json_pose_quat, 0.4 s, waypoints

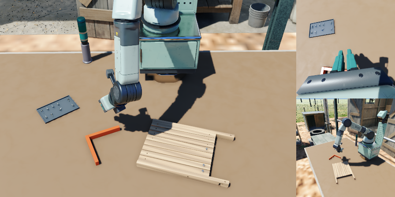R 336 -241 93, -52 -40 -76, -61 79 0, 13. Camera 1209 -91 915, -74 0 -67, 1 100 0
{"arm": {"position": [0.336, -0.241, 0.093], "rotation": [0.330, 0.302, -0.887, 0.113], "gripper": 0.013}}

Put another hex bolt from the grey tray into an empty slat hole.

{"arm": {"position": [0.287, -0.359, 0.048], "rotation": [0.479, 0.280, -0.816, 0.165]}}
